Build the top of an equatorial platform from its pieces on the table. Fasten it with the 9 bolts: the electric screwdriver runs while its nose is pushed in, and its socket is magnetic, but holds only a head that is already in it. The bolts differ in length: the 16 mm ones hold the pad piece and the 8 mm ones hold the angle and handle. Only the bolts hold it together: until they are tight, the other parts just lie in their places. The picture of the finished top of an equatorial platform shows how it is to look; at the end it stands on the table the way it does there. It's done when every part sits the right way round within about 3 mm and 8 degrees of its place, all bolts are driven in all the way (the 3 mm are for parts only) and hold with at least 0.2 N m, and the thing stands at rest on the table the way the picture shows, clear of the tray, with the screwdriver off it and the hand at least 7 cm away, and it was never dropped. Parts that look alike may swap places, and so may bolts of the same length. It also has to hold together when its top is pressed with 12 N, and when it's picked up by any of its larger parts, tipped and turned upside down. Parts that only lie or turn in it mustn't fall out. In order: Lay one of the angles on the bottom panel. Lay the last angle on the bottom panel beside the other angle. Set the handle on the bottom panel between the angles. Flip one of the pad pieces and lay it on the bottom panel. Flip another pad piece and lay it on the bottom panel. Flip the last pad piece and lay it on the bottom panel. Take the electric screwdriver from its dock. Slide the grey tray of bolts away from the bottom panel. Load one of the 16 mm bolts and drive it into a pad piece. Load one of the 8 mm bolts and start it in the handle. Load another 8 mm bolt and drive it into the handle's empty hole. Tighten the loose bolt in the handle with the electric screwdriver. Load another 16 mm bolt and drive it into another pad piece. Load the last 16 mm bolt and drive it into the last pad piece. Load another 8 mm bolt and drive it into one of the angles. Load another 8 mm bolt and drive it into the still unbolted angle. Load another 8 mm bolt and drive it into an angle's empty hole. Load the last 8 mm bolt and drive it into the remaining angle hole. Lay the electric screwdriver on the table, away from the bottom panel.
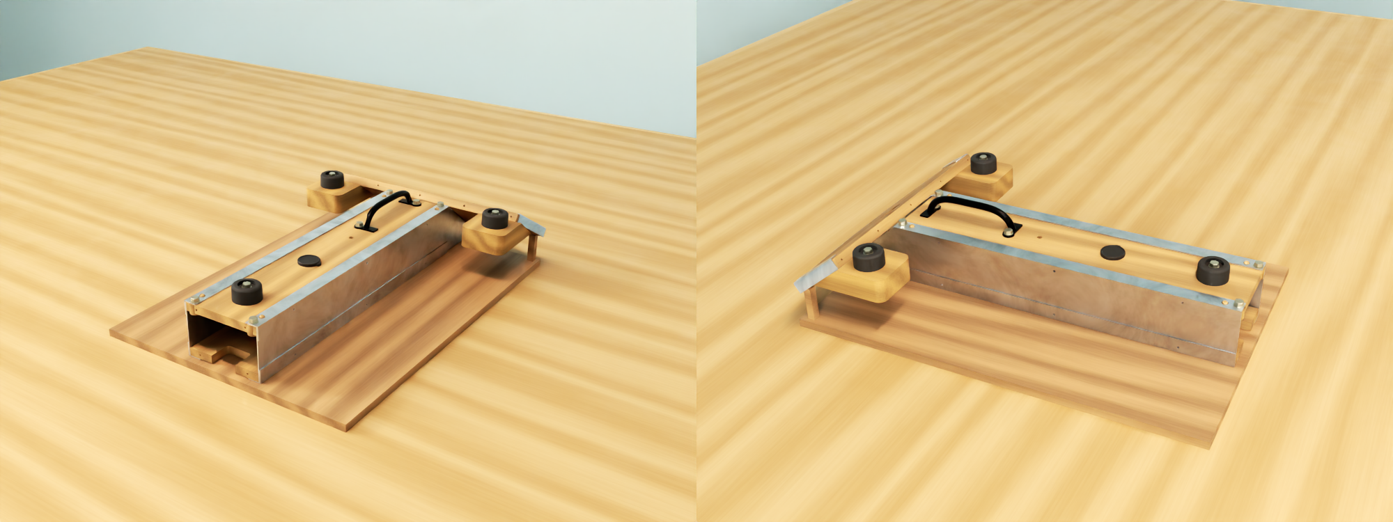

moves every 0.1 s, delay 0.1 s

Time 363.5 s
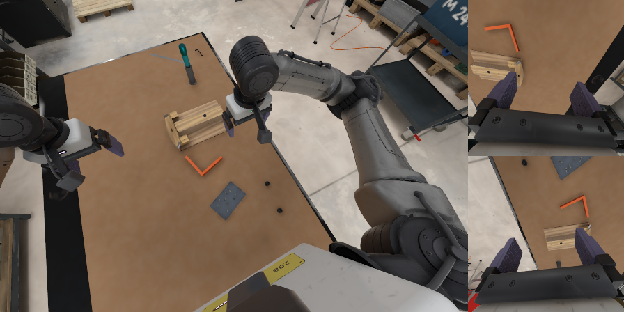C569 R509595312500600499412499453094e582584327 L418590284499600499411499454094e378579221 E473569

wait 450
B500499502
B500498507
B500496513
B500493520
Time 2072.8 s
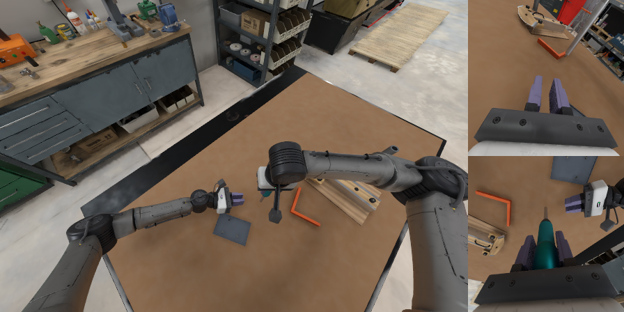C560 R530623292498600502400498497034e610587283 L511671297596524514520474406017e397632256 E500560

R546501498 L509492510476482497500
R547501498e539491464 L506494509477482497500
R549500498 L505498507477483498500
R550500498 L505500505476483498500
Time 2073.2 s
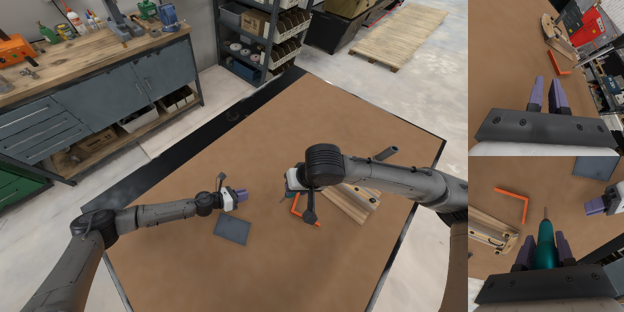C560 R551624292498600502400498497034e628584268 L514668301591527532541442430014e399630260 E500560

R549500499 L504502504475482499500
R545501499 L502504500474482500500
R544501499 L500505497474482501500e506499504
R547501499 L499507495473482502500
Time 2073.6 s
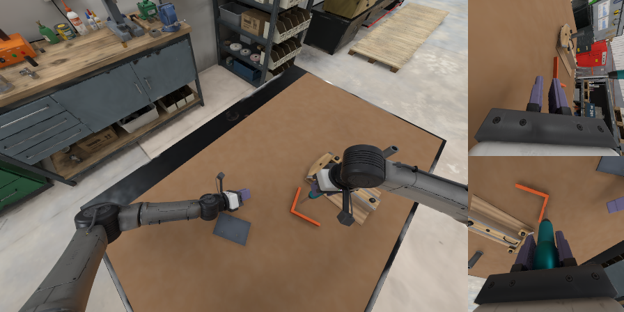C560 R572624291498600502400499497034e642581250 L515669302581540542554421471014e401628264 E500560

R549501499 L498509490473482503500
R549500499 L495511488474482504500
R548500500 L492511484475482506500
R548501500 L490510481475482507500
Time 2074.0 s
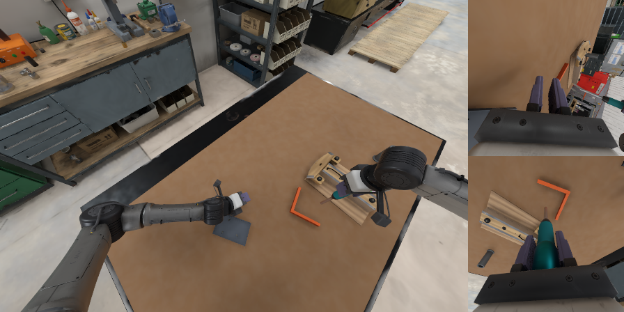C560 R593625291499600502400499497034e650577232 L513674297567561542559422520014e404629265 E500560

R548502499 L489509477476482509500
R547502496 L486508473477482511500
R546502496 L484506471478482512500
R547502497 L482504471479483513500
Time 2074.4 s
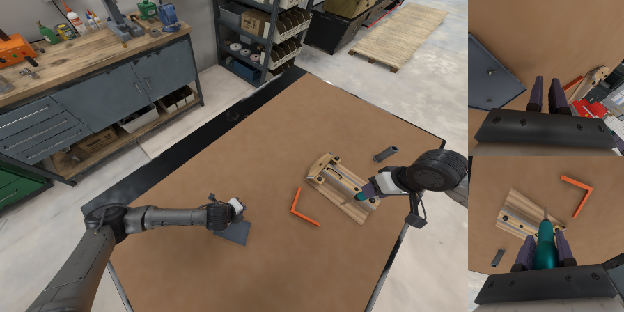C560 R614627290499600502400499497034e653573219 L507678286546583532557445561014e406631264 E500560

R548501499 L479503471481484515500
R548499498 L475503469482485518500
R547500497 L475505469484486518500
R545502497 L478507473487488516500
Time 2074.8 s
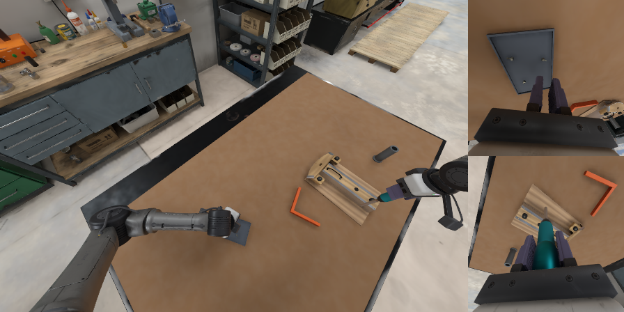C560 R635627290499600502400499497034e654570210 L498679272519597513547479586014e408633263 E500560

R540505497 L483509480490491513500
R533507498500500499500 L490511488494495509500
R525509499 L494511494497497505500
R517509500 L497509498
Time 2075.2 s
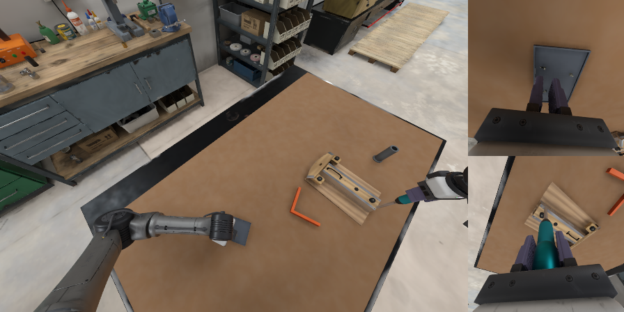C560 R652630289499600502400499497034e654569207 L491683264502600502539498592014e410636261 E500560

R509509500 L499506500500500501500
R503507500
R501504501 L501500501
R500501501
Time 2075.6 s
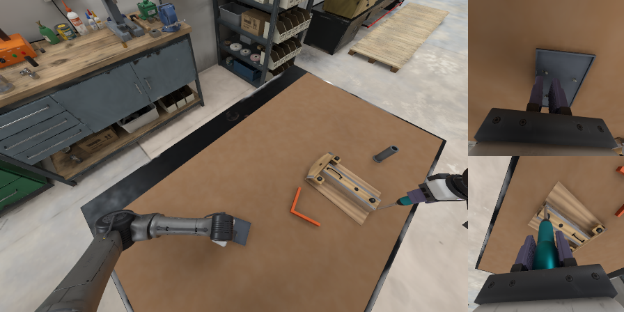C560 R655634289500600502400500497034e654569208 L491685263500600501538499592014e410637260 E500560

hold
hold
hold
hold
hold
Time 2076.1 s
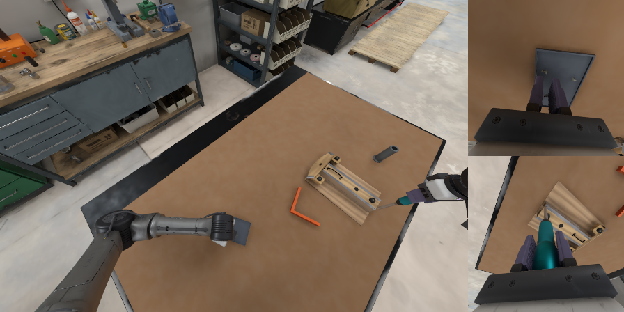C560 R655634289500600502400500497034e654569208 L491685264500600501538499592014e410637261 E500560

hold
hold
hold
hold
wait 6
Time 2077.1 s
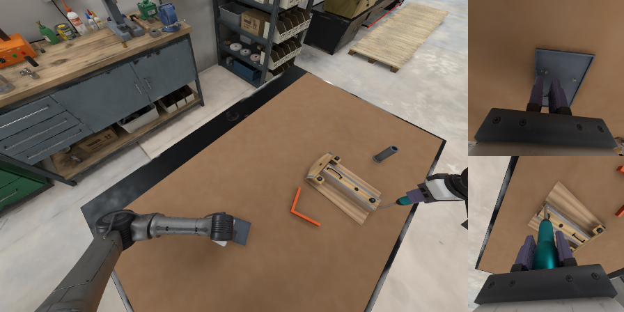C560 R655634289500600502400500497034e654569208 L491685264500600501538499592014e410637261 E500560

hold
hold
hold
hold
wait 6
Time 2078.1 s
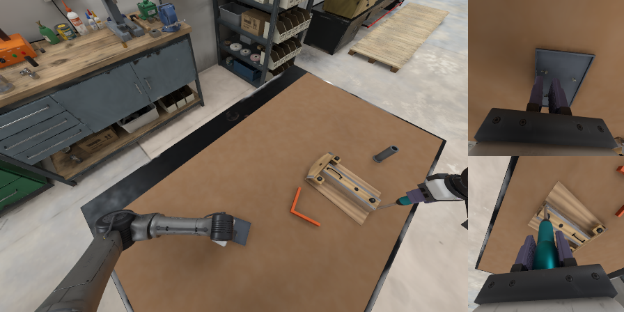C560 R655634289500600502400500497034e654569208 L491685264500600501538499592014e410637261 E500560

hold
hold
hold
hold
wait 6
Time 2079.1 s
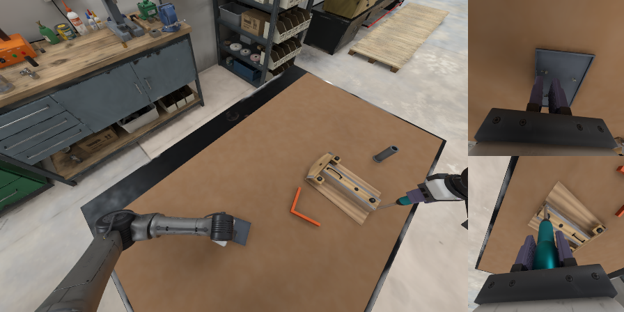C560 R655634289500600502400500497034e654569208 L491685264500600501538499592014e410637261 E500560

hold
hold
hold
hold
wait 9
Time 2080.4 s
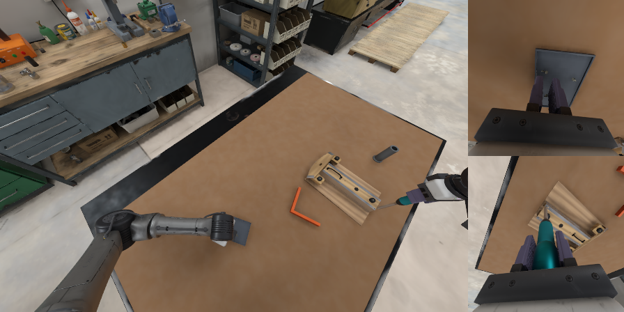C560 R655634289500600502400500497034e654569208 L491685264500600501538499592014e410637261 E500560

hold
hold
hold
hold
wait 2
